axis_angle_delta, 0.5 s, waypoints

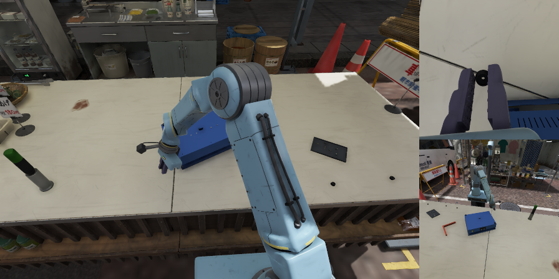R 482 333 89, -22 36 -91, 86 52 0, 16. Base. Camera 20 180 704, 69 -4 -72, -6 -100 0

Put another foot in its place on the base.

position: 3.5 -7.4 3.2; rotation: -0.02 -0.01 -1.00 19.1; gripper: 1.1
base: 0.0 0.0 0.0
